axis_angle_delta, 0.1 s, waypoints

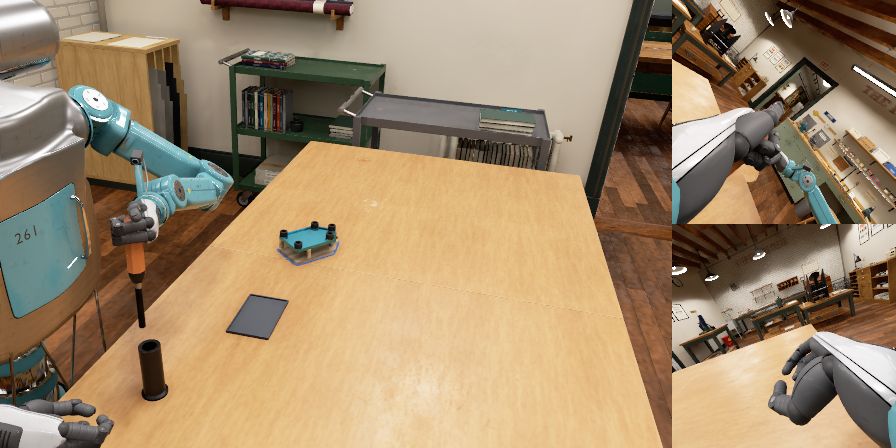R 451 -290 200, 35 83 -44, 93 -36 6, 4, tips 18 33 106, 18 61 108, 6 43 74. L 334 -108 356, -43 -90 7, -90 43 1, 0, tips 54 -100 78, 23 -37 61, 5 -35 58. Base. Camera 871 -764 783, -21 87 -45, 96 26 4

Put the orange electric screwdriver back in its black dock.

right position: 0.0 0.1 0.0; rotation: -0.73 0.25 -0.63 0.1; gripper: 0.5; thumb: 0.0 0.0 0.1; index: 0.0 -0.1 0.0; middle: -0.1 0.0 0.0
left position: 0.0 0.1 0.0; rotation: -0.44 -0.90 -0.09 0.4; thumb: 0.0 0.0 0.0; index: 0.0 -0.3 -0.2; middle: 0.0 -0.4 -0.3
base: 0.0 0.1 0.0
